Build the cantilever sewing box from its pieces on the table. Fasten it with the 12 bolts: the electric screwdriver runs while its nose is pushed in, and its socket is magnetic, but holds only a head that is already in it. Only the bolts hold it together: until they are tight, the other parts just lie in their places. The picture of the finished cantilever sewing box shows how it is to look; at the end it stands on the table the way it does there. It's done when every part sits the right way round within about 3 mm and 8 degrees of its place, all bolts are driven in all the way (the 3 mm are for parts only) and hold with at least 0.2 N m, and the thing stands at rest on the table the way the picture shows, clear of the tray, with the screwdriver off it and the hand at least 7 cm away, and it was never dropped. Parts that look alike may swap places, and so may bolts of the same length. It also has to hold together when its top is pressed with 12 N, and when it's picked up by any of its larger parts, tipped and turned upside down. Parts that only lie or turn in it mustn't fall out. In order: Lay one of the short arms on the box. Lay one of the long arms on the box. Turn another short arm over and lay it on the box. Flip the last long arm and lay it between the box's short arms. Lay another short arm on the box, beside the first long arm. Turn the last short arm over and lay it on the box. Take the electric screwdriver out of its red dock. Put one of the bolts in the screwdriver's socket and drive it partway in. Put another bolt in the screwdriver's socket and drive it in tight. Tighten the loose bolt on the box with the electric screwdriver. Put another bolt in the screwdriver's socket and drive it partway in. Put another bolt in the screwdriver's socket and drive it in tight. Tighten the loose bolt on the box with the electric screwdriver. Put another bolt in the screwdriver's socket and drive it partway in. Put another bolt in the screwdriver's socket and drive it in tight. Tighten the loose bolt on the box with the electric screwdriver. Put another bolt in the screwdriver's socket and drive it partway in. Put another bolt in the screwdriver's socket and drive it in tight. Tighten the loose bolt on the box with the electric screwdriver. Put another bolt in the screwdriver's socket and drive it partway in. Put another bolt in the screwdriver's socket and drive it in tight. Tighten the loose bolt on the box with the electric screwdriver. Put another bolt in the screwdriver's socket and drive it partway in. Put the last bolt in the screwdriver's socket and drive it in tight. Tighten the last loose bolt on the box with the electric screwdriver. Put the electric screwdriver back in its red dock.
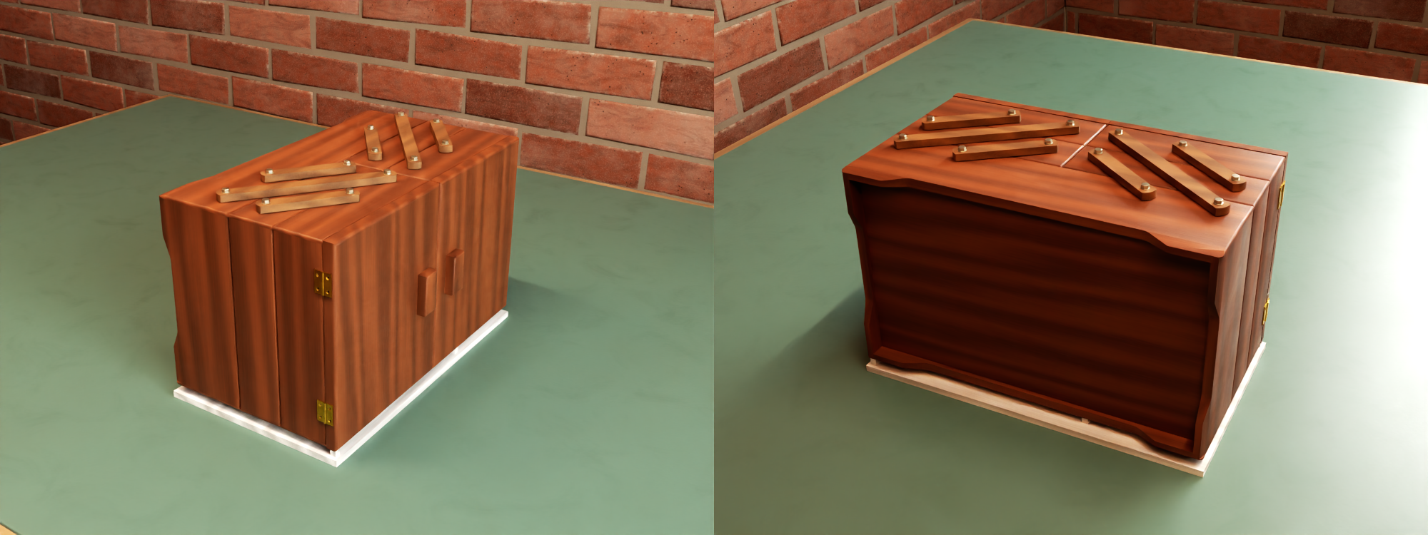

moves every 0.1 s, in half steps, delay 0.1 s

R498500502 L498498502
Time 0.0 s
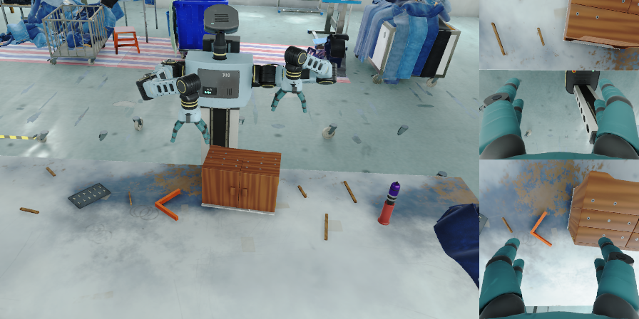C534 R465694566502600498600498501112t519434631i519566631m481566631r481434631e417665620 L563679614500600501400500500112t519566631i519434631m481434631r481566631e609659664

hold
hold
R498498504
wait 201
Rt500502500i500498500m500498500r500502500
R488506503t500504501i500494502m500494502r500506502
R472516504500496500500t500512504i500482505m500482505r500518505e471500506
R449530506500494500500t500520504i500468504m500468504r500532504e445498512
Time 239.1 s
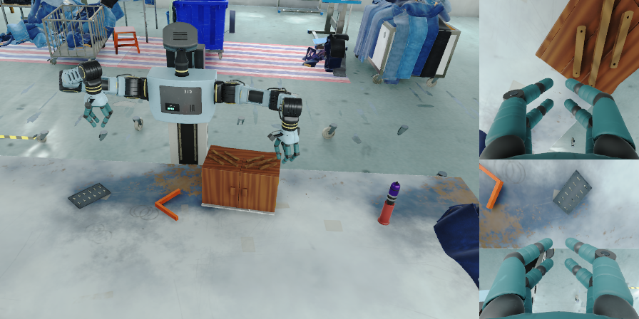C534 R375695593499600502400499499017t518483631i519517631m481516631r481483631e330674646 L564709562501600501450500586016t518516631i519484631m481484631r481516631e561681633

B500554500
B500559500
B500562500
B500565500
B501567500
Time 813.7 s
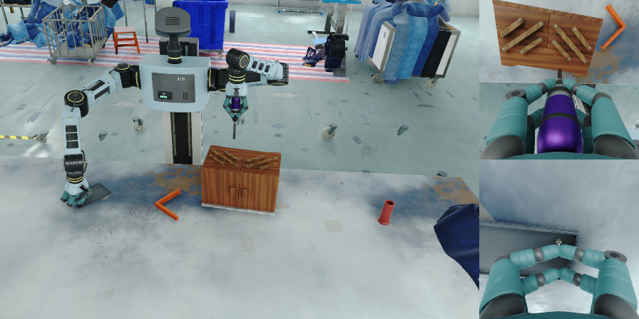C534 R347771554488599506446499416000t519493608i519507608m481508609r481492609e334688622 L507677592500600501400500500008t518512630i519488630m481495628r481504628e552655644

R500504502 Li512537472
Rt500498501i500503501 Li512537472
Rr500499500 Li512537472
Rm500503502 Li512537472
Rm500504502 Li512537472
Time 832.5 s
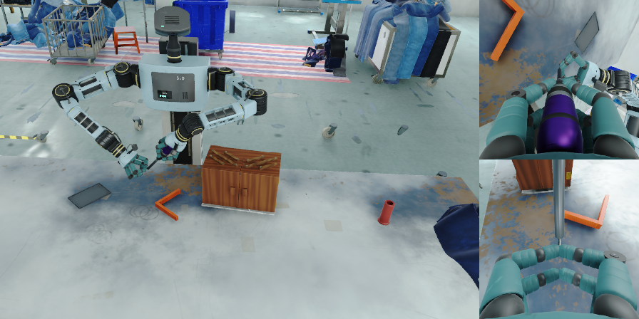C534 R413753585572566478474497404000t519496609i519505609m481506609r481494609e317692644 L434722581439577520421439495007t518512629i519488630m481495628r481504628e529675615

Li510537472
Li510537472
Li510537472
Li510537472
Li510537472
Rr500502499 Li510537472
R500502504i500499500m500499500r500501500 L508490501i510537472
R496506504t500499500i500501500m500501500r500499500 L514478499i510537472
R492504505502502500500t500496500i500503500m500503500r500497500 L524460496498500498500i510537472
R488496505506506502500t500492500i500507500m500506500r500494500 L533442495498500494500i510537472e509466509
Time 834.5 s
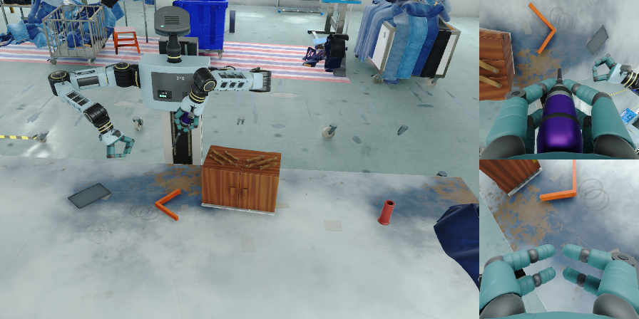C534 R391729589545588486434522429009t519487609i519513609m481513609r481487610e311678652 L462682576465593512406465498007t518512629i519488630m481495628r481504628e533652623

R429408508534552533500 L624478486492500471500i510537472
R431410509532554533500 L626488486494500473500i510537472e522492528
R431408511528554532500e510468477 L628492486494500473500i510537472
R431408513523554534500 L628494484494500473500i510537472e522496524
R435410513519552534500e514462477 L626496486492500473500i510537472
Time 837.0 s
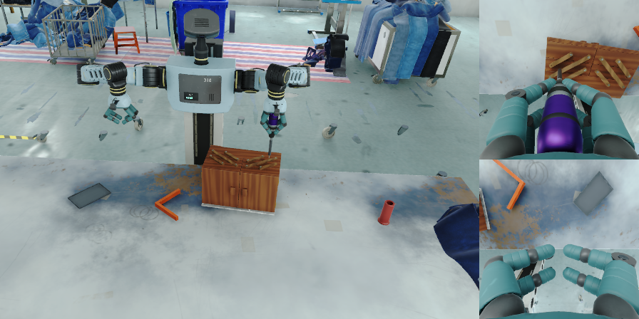C534 R397695592498600502400498498009t519487609i519513609m481513609r481487610e350666647 L547681569500600503400500500007t519511629i519488630m481495628r481504628e577651632

Li510537472
Li510537472
Li510537472
Li510537472
Li510537472
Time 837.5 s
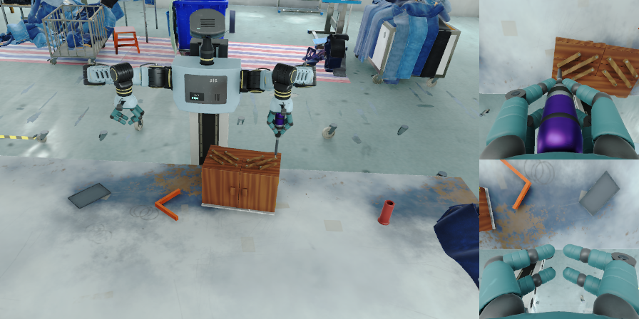C534 R399696592499600502400499498009t519487609i519513609m481513609r481487610e352666647 L548680569501600503400501500007t519511629i519488630m481495628r481504628e579651632

Li510537472
Li510537472
Li510537472
Li510537472
Li510537472
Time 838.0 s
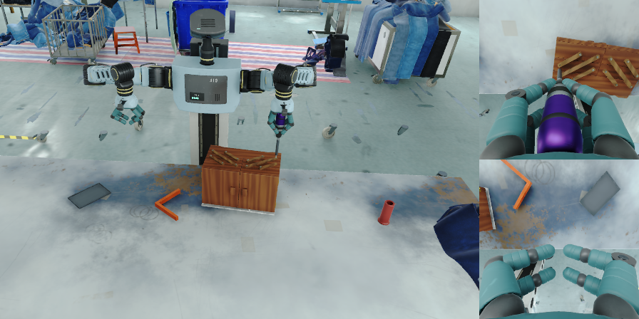C534 R400696592499600502400499498009t519487609i519513609m481513609r481487610e352666647 L549680569501600503400501500007t519511629i519488630m481495628r481504628e579651632

Li510537472
Li510537472
Li510537472
Li510537472
Li510537472
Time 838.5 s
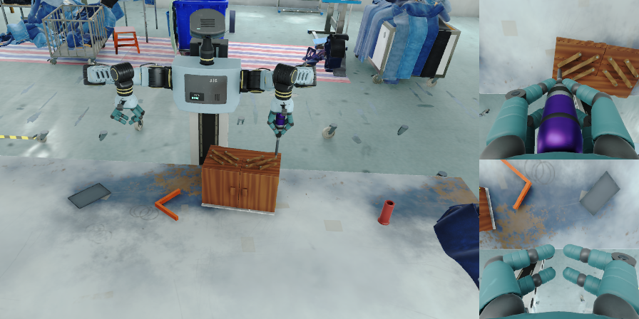C534 R400696592499600502400499498009t519487609i519513609m481513609r481487610e352666647 L549680569501600503400501500007t519511629i519488630m481495628r481504628e579651632

Li510537472
Li510537472
Li510537472
Li510537472
Li510537472
Li510537472
Li510537472
Li510537472
Li510537472
Li510537472
Li510537472
Li510537472
Li510537472
Li510537471
L500500502i510537471
L500510500i510537471
L500518500i510537472
L500524498i510537472
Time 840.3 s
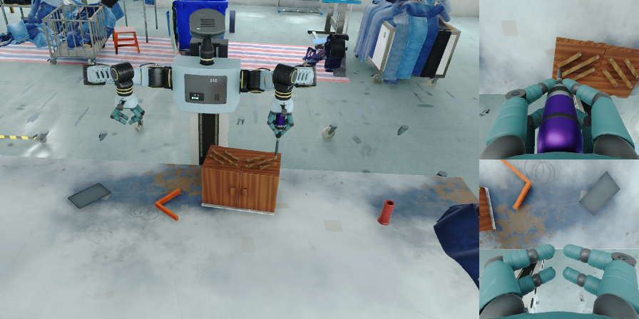C534 R400696592499600502400499498009t519487609i519513609m481513609r481487610e352666647 L549681569501600503400501500007t519511629i519488630m481495628r481504628e580652632

L500522498i510537471
L500518500i511537471
L500512502i511537471
Li511537471
L498500504i511537471
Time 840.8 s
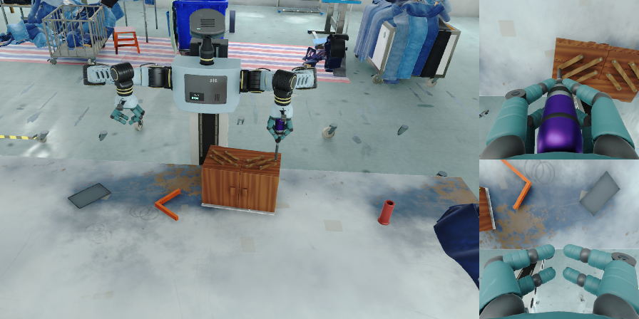C534 R400696592499600502400499498009t519487609i519513609m481513609r481487610e352666647 L549686568501600503400501500007t519511629i519488630m481495628r481504628e581654632

Li511537471
Li511537471
Li511537471
Li511537471
Li511537471
Li511537471
Li511537471
Li511537471
Li511537471
L502498502i511537471
Li511537471
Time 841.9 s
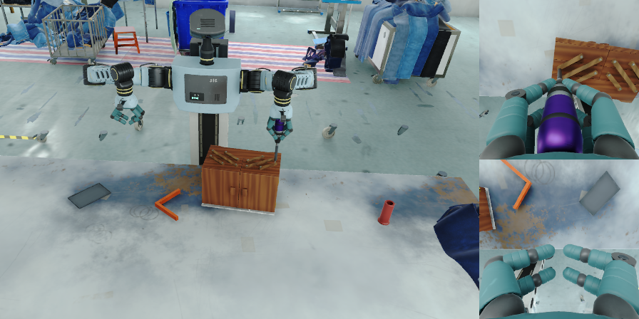C534 R400696592499600502400499498009t519487609i519513609m481513609r481487610e352666647 L549686568501600503400501500007t519511629i519488630m481495628r481504628e581654632

L502500502i511537471
L500502502t498476485i511537471
L500504502i511537471
L500504504i511537471
L500504504i511537471
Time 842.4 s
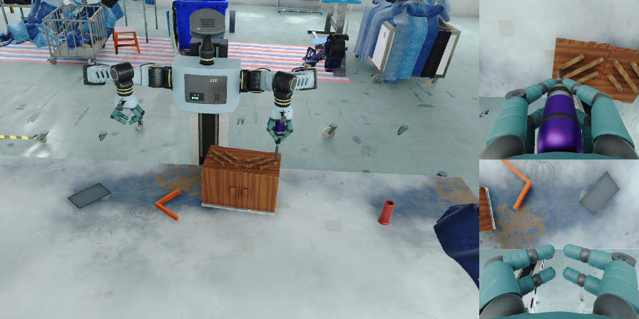C534 R400696592499600502400499498009t519487609i519513609m481513609r481487610e352666647 L549687568501600503400501500007t519512629i519488630m481495628r481504628e581654632

L500504504i511537471
L500504502i511537471
L500504502i511537471
L500504502i511537471
L500504504i511537471
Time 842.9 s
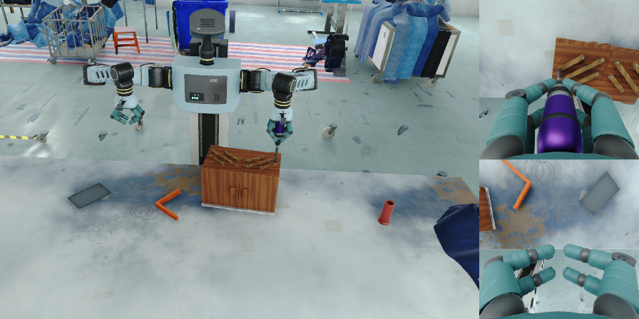C534 R400696592499600502400499498009t519487609i519513609m481513609r481487610e352666647 L549689568501600503400501500007t519512629i519488630m481495628r481504628e581655632

L500496502i511537471
L500496502i511537471
Li511537471
Li511537471
Li511537471
Li511537471
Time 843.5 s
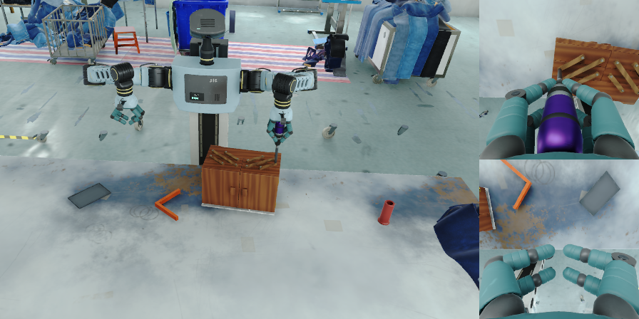C534 R400696592499600502400499498009t519487609i519513609m481513609r481487610e352666647 L549689568501600503400501500007t519512629i519488630m481495628r481504628e581655632

Li511537471
Li511537471
Li511537471
Li511537471
Li511537471
L500498504i511537471
L498500504i511537471
L498502504i511537471
L498502506i511537471
L497502508i511537471
Li511537471
Li511537471
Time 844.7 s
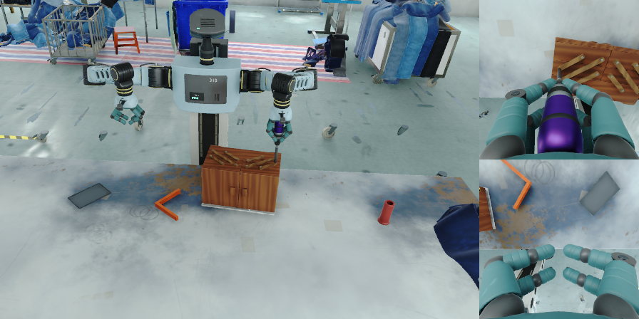C534 R400696592499600502400499498009t519487609i519513609m481513609r481487610e352666647 L549689568501600502400501500007t519511629i519488630m481495628r481504628e581655633

L502502502i511537471
L504502500i511537471
Li511537471
Li511537471
Li511537471
